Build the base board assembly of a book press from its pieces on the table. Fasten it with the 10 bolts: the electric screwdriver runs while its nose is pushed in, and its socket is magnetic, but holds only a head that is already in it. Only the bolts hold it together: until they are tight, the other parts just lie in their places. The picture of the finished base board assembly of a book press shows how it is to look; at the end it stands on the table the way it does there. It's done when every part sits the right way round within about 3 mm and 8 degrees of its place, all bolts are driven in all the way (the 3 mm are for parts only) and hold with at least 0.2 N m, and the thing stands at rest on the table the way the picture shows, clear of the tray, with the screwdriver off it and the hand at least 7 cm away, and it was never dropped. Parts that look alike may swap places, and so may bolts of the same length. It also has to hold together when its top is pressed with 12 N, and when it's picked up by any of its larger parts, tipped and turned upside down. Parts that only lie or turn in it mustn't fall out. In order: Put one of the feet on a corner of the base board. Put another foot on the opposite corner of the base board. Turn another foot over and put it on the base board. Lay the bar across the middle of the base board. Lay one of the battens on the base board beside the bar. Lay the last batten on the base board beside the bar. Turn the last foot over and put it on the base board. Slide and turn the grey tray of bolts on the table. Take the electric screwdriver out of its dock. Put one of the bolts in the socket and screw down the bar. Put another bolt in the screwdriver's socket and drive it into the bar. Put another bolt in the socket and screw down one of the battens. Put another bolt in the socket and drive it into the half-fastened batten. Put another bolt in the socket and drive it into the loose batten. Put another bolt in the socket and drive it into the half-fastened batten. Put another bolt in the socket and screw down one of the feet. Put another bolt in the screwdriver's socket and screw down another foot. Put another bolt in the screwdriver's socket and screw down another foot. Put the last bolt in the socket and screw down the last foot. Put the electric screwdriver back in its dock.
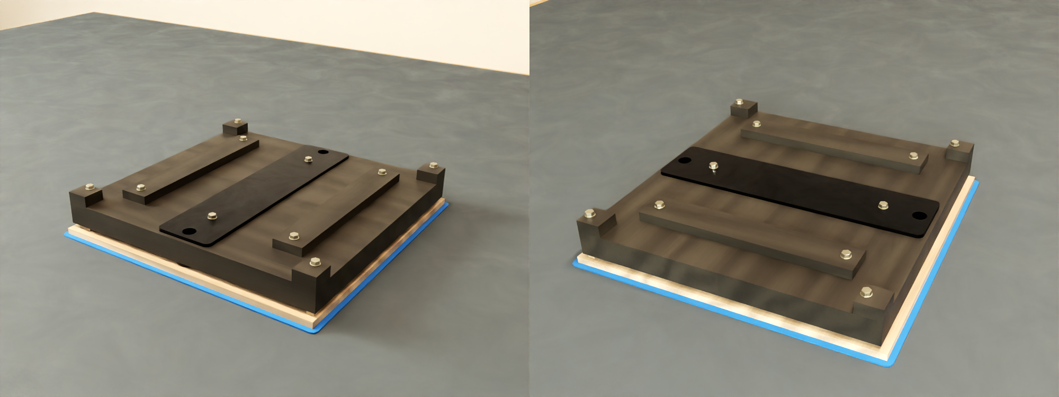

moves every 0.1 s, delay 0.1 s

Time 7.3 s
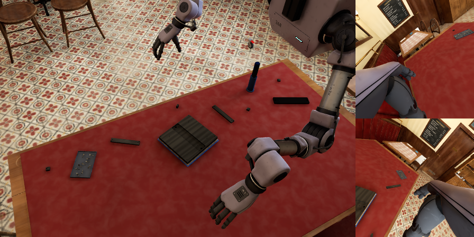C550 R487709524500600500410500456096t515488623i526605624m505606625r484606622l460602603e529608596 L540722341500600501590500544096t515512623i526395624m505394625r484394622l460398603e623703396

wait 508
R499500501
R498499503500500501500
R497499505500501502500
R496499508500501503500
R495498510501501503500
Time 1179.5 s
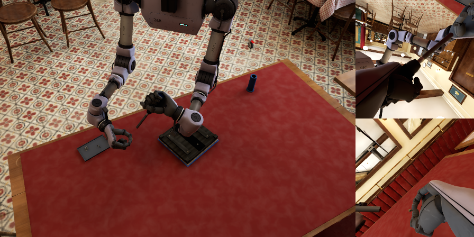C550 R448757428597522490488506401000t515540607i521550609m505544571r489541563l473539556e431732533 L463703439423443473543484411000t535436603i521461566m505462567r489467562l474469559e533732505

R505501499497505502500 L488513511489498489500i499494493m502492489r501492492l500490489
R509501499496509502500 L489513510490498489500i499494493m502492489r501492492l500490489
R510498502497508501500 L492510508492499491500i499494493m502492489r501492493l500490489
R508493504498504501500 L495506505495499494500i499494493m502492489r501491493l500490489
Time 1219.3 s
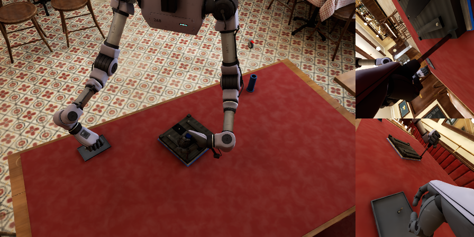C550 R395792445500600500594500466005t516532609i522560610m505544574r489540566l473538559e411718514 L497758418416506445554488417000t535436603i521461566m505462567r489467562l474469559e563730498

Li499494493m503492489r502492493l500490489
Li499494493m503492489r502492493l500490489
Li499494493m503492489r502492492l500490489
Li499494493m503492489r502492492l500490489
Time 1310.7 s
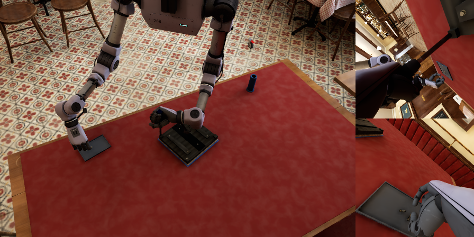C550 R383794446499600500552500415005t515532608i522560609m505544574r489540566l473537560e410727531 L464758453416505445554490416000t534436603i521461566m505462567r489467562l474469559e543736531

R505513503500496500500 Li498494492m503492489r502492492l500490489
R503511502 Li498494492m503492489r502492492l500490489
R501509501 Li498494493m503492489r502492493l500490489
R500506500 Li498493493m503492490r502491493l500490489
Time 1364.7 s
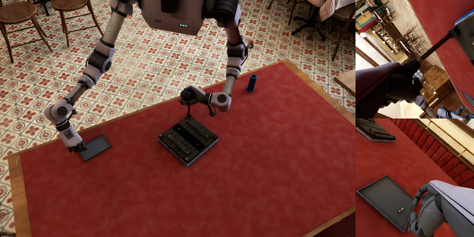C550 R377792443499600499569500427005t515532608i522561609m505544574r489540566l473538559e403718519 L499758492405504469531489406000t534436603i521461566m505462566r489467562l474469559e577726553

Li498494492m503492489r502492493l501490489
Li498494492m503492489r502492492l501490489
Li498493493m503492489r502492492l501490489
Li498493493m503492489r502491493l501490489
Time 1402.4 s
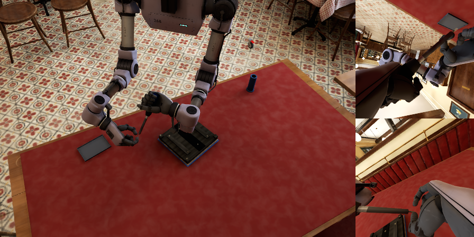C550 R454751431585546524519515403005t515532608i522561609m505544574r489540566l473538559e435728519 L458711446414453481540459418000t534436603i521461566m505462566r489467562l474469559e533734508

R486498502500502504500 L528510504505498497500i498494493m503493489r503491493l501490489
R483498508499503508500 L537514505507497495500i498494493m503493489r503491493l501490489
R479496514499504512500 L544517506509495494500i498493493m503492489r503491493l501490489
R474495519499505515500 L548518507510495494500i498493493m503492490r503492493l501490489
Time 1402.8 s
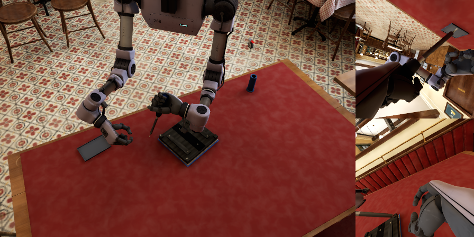C550 R447750432583552521516515402005t515532608i522561609m505544574r489540566l473538559e432728521 L470716447413458475541463417000t534436603i521461566m505462566r489467562l474469559e545736513

R470495522499505517500 L548518507510495494500i498494493m503492490r503492492l501490489
R468494523499506519500 L548518506510495494500i498494493m503492490r503492492l501490488
R469494523499506520500 L548519505510495494500i498494493m503492490r503491493l501490489
R469494524499506520500 L549519506510495494500i498493493m503492490r503491493l501490489
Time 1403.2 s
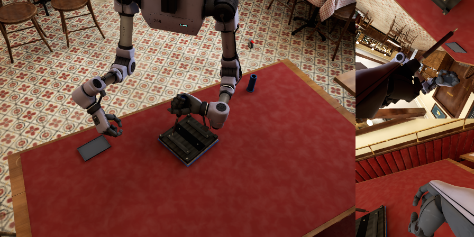C550 R434749441568572514503516401005t515532608i522561609m505544574r489540566l473538559e430732530 L491724449411472463544472415000t534436603i521461566m505462566r489467562l474469559e568734521

R468495524499506520500 L549518506510495494500i498493493m503492490r503491493l501490489
R467496524499506520500 L549518506510494493500i498494493m503493489r503491493l501490489
R468496523499506520500 L548518505509494493500i498494493m503493489r503491493l501490489
R469496523499506520500 L548518506510495494500i498494493m503492489r503491493l501490489
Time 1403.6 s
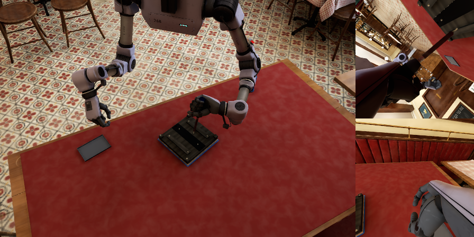C550 R421747450548588507490513401005t515532608i522561609m505544574r489540566l473538559e429734539 L510732451412484455548479415000t534436603i521461566m505462566r489467562l474469559e591725527

R469496524499506520500 L545518505509495494500i498494493m503492490r503492492l501490489
R470497523499506519500 L536516504507496495500i498494493m503492490r503492492l501490489
R472497520499505518500 L524518502505497497500i498493493m503492490r503491493l501490489
R477498516499504515500 L512519501503498498500i498493493m503492490r503491493l501490489
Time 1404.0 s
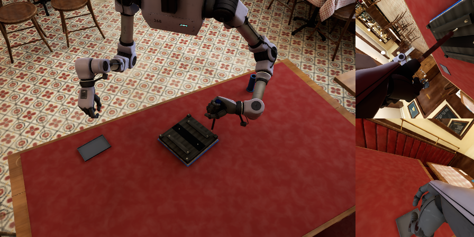C550 R406745460521598502478507403005t515532608i522561609m505544574r489540566l473538559e429735548 L530740453415499448552486416000t534436603i521461566m505462566r489467562l474469559e607712530

R483499511500503511500 L504519500i498494493m503492490r503491493l501490489
R489499507500503507500 L501517500i498494493m503493489r503491493l501490489
R494499504500502504500 L500511500i498494493m503493489r503491493l501490489
L500504500i498494493m503492489r503492492l501490489
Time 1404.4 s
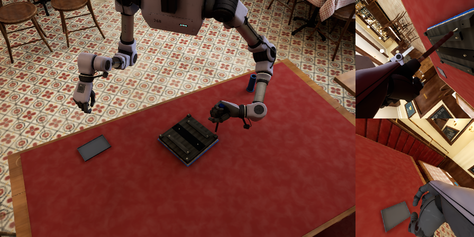C550 R397744466502600500472501404005t515532608i522561609m505544574r489540566l473538559e430736553 L535748454416503446554488416000t534436603i521461566m505462566r489467562l474469559e605715531

Li498493493m503492490r503492492l501490489
Li498493493m503492490r503491493l501490489
Li498494493m503492490r503491493l501490489
Li498494493m503492490r503491493l501490489
Li498494493m503493489r503491493l501490489
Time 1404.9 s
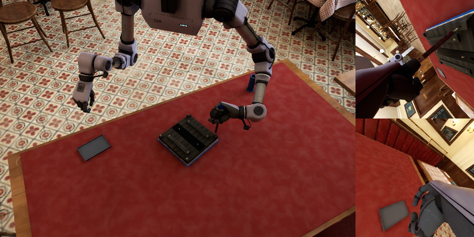C550 R396744467499600500471500404005t515532608i522561609m505544574r489540566l473538559e430736554 L535750454416503446554488417000t534436603i521461566m505462566r489467562l474469559e604715531

Li498494493m503493489r503491493l501490489
Li498493493m503492489r503492492l501490489
Li498493493m503492490r503492492l501490489
Li498494493m503492490r503491492l501490489
Li498494493m503492490r503491493l501490489
Li498494493m503492490r503491493l501490489
Li498493493m503492490r503491493l501490489
Li498493493m503493490r503491493l501490489
Li498494493m503493489r503491493l501490489
Li498494493m503493489r503492493l501490489
Li498494493m503492489r503492492l501490489
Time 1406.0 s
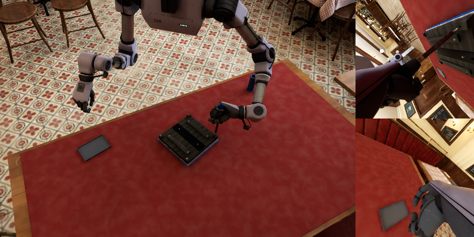C550 R396744467499600500471500404005t515532608i522561609m505544574r489540566l473538559e430736554 L535750454416503446554488417000t534436603i521461566m505462566r489467562l474469559e604715531

Li498493493m503492490r503492492l501490489
Li498493493m503492490r503491493l501490489
Li498494493m503492490r503491493l501490489
Li498494493m503492490r503491493l501490489
Li498494493m503493490r503491493l501490489
Li498494493m503493489r503491493l501490489
Li498493493m503493489r503492493l501490489
Li498493493m503492489r503492492l501490489
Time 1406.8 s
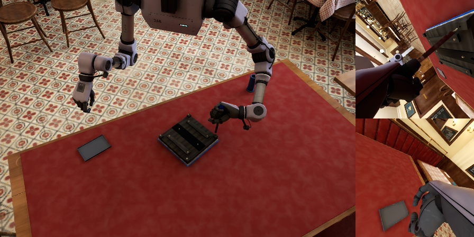C550 R396744467499600500471500404005t515532608i522561609m505544574r489540566l473538559e430736554 L535750454416503446554488417000t534436603i521461566m505462566r489467562l474469559e604715531

Li498494493m503492490r503492492l501490489
Li498494493m503492490r503491493l501490489
Li498494493m503492490r503491493l501490489
Li498493493m503492490r503491493l501490489
Li498493493m503493490r503491493l501490489
Li498494493m503493489r503491493l501490489
Li498494493m503493489r503492492l501490489
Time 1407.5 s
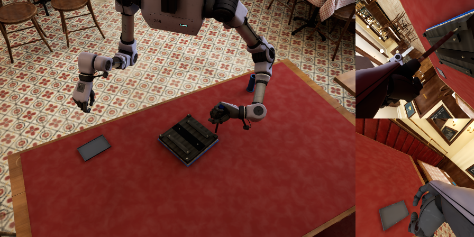C550 R396744467499600500471500404005t515532608i522561609m505544574r489540566l473538559e430736554 L535750454416503446554488417000t534436603i521461566m505462566r489467562l474469559e604715531

Li498494493m503492490r503492492l501490489
Li498493493m503492490r503491493l501490489
Li498493493m503492490r503491493l501490489
Li498494493m503492490r503491493l501490489
Li498494493m503493490r503491493l501490489
Li498494493m503493489r503491493l501490489
Li498494493m503493489r503492492l501490489
Li498494493m503492489r503492492l501490489
Li498493493m503492490r503491493l501490489
Li498493493m503492490r503491493l501490489
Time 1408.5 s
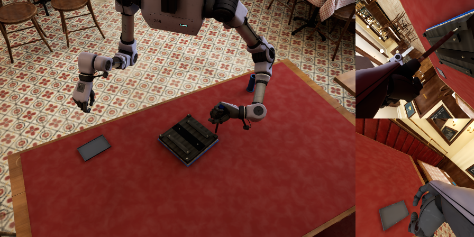C550 R396744467499600500471500404005t515532608i522561609m505544574r489540566l473538559e430736554 L535750454416503446554488417000t534436603i521461566m505462566r489467562l474469559e604715531

Li498494493m503492490r503491493l501490489
Li498494493m503492490r503491493l501490489
Li498494493m503493490r503491493l501490489
Li498494493m503493489r503492492l501490489
Li498494493m503493489r503492492l501490489
Li498493493m503492490r503491492l501490489
Li498493493m503492490r503491493l501490489
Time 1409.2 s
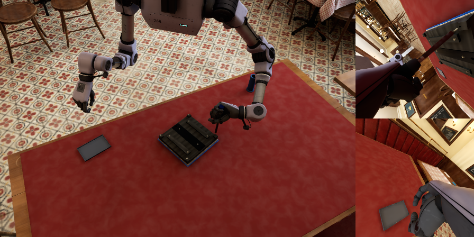C550 R396744467499600500471500404005t515532608i522561609m505544574r489540566l473538559e430736554 L535750454416503446554488417000t534436603i521461566m505462566r489467562l474469559e604715531

Li498494493m503492490r503491493l501490489
Li498494493m503492490r503491493l501490489
Li498494493m503492490r503491493l501490489
Li498494493m503493490r503491493l501490489
Li498494493m503493489r503492493l501490489
Li498494493m503493489r503492492l501490489
Li498493493m503492489r503492492l501490489
Li498493493m503492490r503491493l501490489
Li498494493m503492490r503491493l501490489
Li498494493m503492490r503491493l501490489
Li498494493m503492490r503491493l501490489
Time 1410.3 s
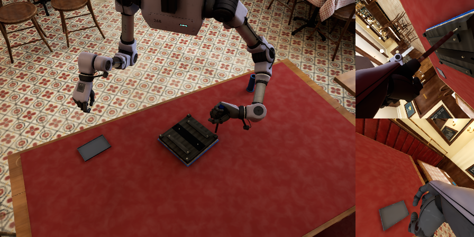C550 R396744467499600500471500404005t515532608i522561609m505544574r489540566l473538559e430736554 L535750454416503446554488417000t534436603i521461566m505462566r489467562l474469559e604715531

Li498493493m503493490r503491493l501490489
Li498494493m503493489r503492493l501490489
Li498494493m503493489r503492492l501490489
Li498494493m503492490r503492492l501490489
Li498493493m503492490r503491493l501490489
Li498493493m503492490r503491493l501490489
Li498493493m503492490r503491493l501490489
Li498494493m503493490r503491493l501490489
Li498494493m503493489r503491493l501490489
Li498494493m503493489r503492492l501490489
Li498494493m503492489r503492492l501490489
Li498493493m503492490r503491493l501490489
Li498493493m503492490r503491493l501490489
Li498494493m503492490r503491493l501490489
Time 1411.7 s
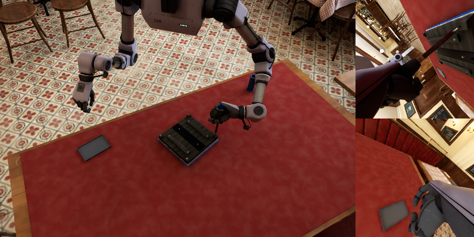C550 R396744467499600500471500404005t515532608i522561609m505544574r489540566l473538559e430736554 L535750454416503446554488417000t534436603i521461566m505462566r489467562l474469559e604715531

Li498494493m503492490r503491493l501490489
Li498494493m503493490r503491493l501490489
Li498494493m503493489r503492492l501490489
Li498494493m503493489r503492492l501490489
Li498494493m503492490r503491492l501490489
Li498493493m503492490r503491493l501490489
Li498493493m503492490r503491493l501490489
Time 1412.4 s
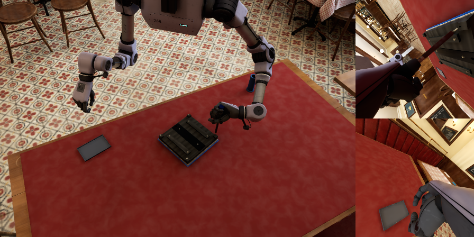C550 R396744467499600500471500404005t515532608i522561609m505544574r489540566l473538559e430736554 L535750454416503446554488417000t534436603i521461566m505462566r489467562l474469559e604715531

Li498494493m503492490r503491493l501490489
Li498494493m503493490r503491493l501490489
Li498494493m503493490r503491493l501490489
Li498494493m503492489r503492493l501490489
Li498494493m503492489r503492492l501490489
Li498494493m503493490r503492492l501490489
Li498493493m503493490r503491493l501490489
Li498493493m503492490r503491493l501490489
Li498494493m503492489r503491493l501490489
Li498494493m503493489r503491493l501490489
Li498494493m503493489r503491493l501490489
Li498494493m503492490r503492493l501490489
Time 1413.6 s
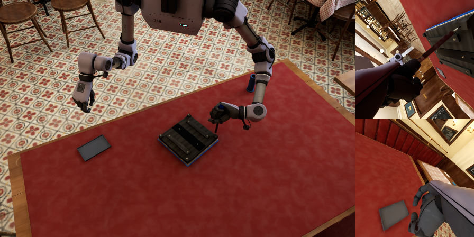C550 R396744467499600500471500404005t515532608i522561609m505544574r489540566l473538559e430736554 L535750454416503446554488417000t534436603i521461566m505462566r489467562l474469559e604715531

Li498493493m503492490r503492492l501490489
L500502499i498493493m503492490r503492492l501490489
L500504499i498494493m503493490r503491493l501490489
L500504499i498494493m503493490r503491493l501490489
L500503500i498494493m503492489r503491493l501490489
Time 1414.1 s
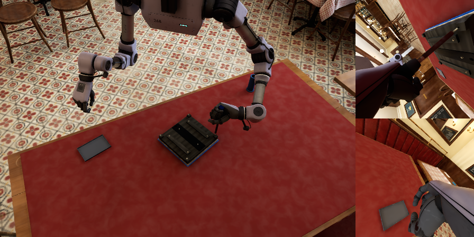C550 R396744467499600500471500404005t515532608i522561609m505544574r489540566l473538559e430736554 L535751454416503446554488416000t534436603i521461566m505462566r489467562l474469559e603716530

L500502500i498494493m503492489r503491493l501490489
Li498493493m503492490r503491493l501490489
L500501499i498493493m503493490r503492492l501490489
L500502500i498494493m503493489r503492492l501490489
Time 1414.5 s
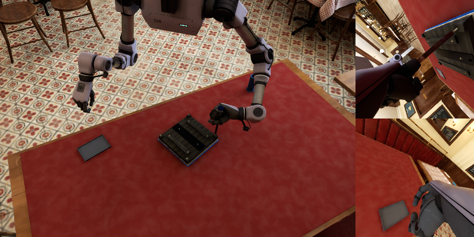C550 R396744467499600500471500404005t515532608i522561609m505544574r489540566l473538559e430736554 L535752454416503446554488417000t534436603i521461566m505462566r489467562l474469559e603716530

L500502500i498494493m503492489r503491492l501490489
L500502500i498494493m503492490r503491493l501490489
L500502499i498493493m503492490r503491493l501490489
L499502500i498493493m503492490r503491493l501490489
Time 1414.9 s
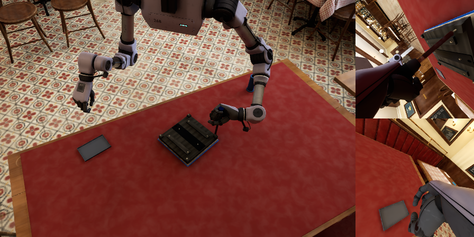C550 R396744467499600500471500404005t515532608i522561609m505544574r489540566l473538559e430736554 L535753454416503446554488417000t534436603i521461566m505462566r489467562l474469559e602717530

L499501500i498494493m503493490r503491493l501490489
L500501500i498494493m503493489r503491493l501490489
Li498494493m503493489r503491493l501490489
Li498494493m503492490r503492492l501490489
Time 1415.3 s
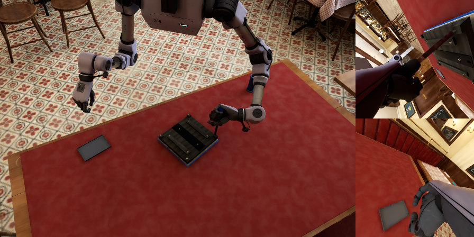C550 R396744467499600500471500404005t515532608i522561609m505544574r489540566l473538559e430736554 L535754454416503446554488417000t534436603i521461566m505462566r489467562l474469559e601718530

Li498494493m503492490r503492492l501490489
Li498493493m503492490r503491492l501490489
Li498493493m503492490r503491493l501490489
Li498494493m503493490r503491493l501490489
Li498494493m503493489r503491493l501490489
Li498494493m503493489r503491493l501490489
Li498494493m503492490r503491493l501490489
Li498493493m503492490r503491493l501490489
Li498493493m503492490r503492492l501490489
Li498494493m503493489r503492492l501490489
Li498494493m503493489r503491492l501490489
Li498494493m503492490r503491493l501490489
Li498493493m503492490r503491493l501490489
Li498493493m503492490r503491493l501490489
Li498494493m503493490r503491493l501490489
Li498494493m503493490r503491493l501490489
Li498494493m503492490r503491493l501490489
Li498494493m503492489r503492492l501490489
Li498494493m503493489r503492492l501490489
Li498494493m503493490r503491492l501490489
Li498493493m503492490r503491493l501490489
Li498493493m503492490r503491493l501490489
Li498494493m503492490r503491493l501490489
Li498494493m503493490r503491493l501490489
Li498494493m503493489r503491493l501490489
Li498494493m503493489r503491493l501490489
Li498494493m503492489r503492492l501490489
Li498493493m503492490r503492492l501490489
Li498493493m503492490r503491493l501490489
Li498493493m503492490r503491493l501490489
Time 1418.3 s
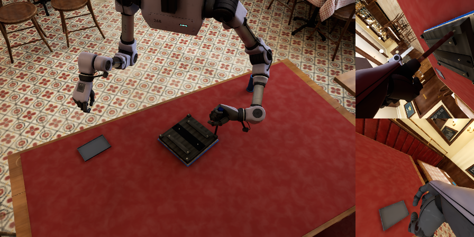C550 R396744467499600500471500404005t515532608i522561609m505544574r489540566l473538559e430736554 L535754454416503446554488417000t534436603i521461566m505462566r489467562l474469559e601718530

Li498494493m503492490r503491493l501490489
Li498494493m503493490r503491493l501490489
Li498494493m503493489r503491493l501490489
Li498494493m504493489r503492492l501490489
Li498494493m504492489r503492492l501490489
Li498493493m504492490r503491492l501490489
Li498493493m503492490r503491493l501490489
Li498494493m503492490r503491493l501490489
Li498494493m503492490r503491493l501490489
Li498494493m503493490r503491493l501490489
Li498494493m504493490r503491493l501490489
Li498494493m504493489r503491493l501490489
Li498494493m504492489r503492492l501490489
Li498494493m504492490r503492492l501490489
Li498493493m504492490r503491493l501490489
Li498493493m504492490r503491493l501490489
Li498494493m504493490r503491493l501490489
Li498494493m504493489r503491493l501490489
Li498494493m504493489r503491493l501490489
Li498494493m504492489r503492492l501490489
Li498494493m504492490r503492492l501490489
Li498493493m504492490r503491492l501490489
Li498493493m504492490r503491493l501490489
Li498493493m504492490r503491493l501490489
Li498494493m504493490r503491493l501490489
L499500499i498494493m504493489r503491493l501490489
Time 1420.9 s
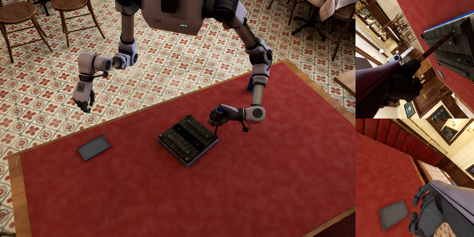C550 R396744467499600500471500404005t515532608i522561609m505544574r489540566l473538559e430736554 L535754454416503446554488417000t534436603i521461566m505461566r489467562l474469559e601718530

Li498494493m504493489r503491493l501490489
Li498494493m504492489r503491493l501490489
Li498493493m504492490r503492492l501490489
Li498493493m504492490r503492492l501490489
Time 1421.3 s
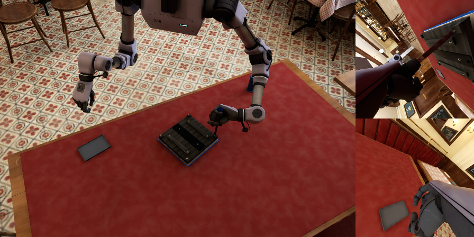C550 R396744467499600500471500404005t515532608i522561609m505544574r489540566l473538559e430736554 L535754453416503446554488417000t534436603i521461566m505462566r489467562l474469559e601718530

Li498494493m504492490r503491493l501490489
Li498494493m504492490r503491493l501490489
Li498494493m504493490r503491493l501490489
Li498494493m504493489r503491493l501490489
Li498494493m504493489r503491493l501490489
Li498494493m504492489r503492492l501490489
Li498494493m504492490r503492492l501490489
Li498493493m504492490r503491493l501490489
Li498493493m504492490r503491493l501490489
Li498494493m504492490r503491493l501490489
Li498494493m504493490r503491493l501490489
Li498494493m504493489r503491493l501490489
Li498494493m504493489r503492492l501490489
Li498494493m504492489r503492492l501490489
Li498493493m504492490r503491492l501490489
Li498493493m504492490r503491493l501490489
Li498494493m504492490r503491493l501490489
Li498494493m504492490r503491493l501490489
Li498494493m504493490r503491493l501490489
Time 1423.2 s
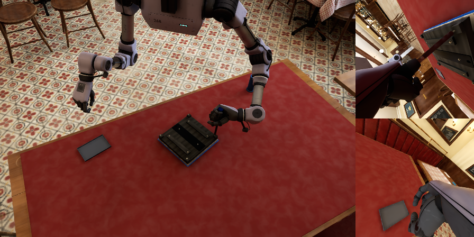C550 R396744467499600500471500404005t515532608i522561609m505544574r489540566l473538559e430736554 L535754453416503446554488417000t534436603i521461566m505462566r489467562l474469559e601718530

Li498494493m504493490r503491493l501490489
Li498494493m504493489r503491493l501490489
Li498494493m504492489r503492492l501490489
Li498494493m504492490r503492492l501490489
Li498493493m504492490r503491493l501490489
Li498493493m504492490r503491493l501490489
Li498494493m504493490r503491493l501490489
Li498494493m504493489r503491493l501490489
Li498494493m504493489r503491493l501490489
Li498494493m504492489r503492492l501490489
Li498494493m504492490r503492492l501490489
Li498493493m504492490r503491492l501490489
L500501500i498493493m504492490r503491493l501490489
L500502500i498494493m504492490r503491493l501490489
L500503500i498494493m504493490r503491493l501490489
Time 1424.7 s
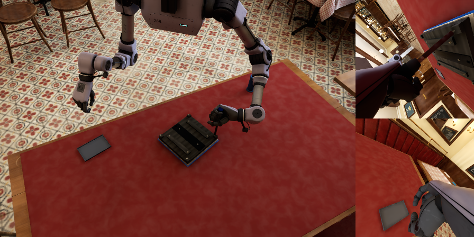C550 R396744467499600500471500404005t515532608i522561609m505544574r489540566l473538559e430736554 L535754453416503446554488417000t534436603i521461566m505461566r489467562l474469559e601718530

L500504500i498494493m504493490r503491493l501490489
L500504500i498494493m504493489r503491493l501490489
Li498494493m504492489r503491493l501490489
Li498494493m504492490r503492492l501490489
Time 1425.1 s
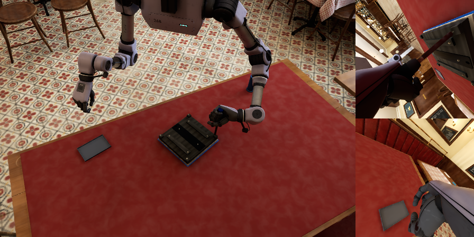C550 R396744467499600500471500404005t515532608i522561609m505544574r489540566l473538559e430736554 L535755453416504446554488416000t534436603i521461566m505462566r489467562l474469559e600718530

R500500500 Li498494493m504492490r503492492l501490489
L500502501i498494493m504493490r503491493l501490489
L500503501i498493493m504493490r503491493l501490489
L500504501i498493493m504492489r503491493l501490489
Li498494493m504492489r503491493l501490489
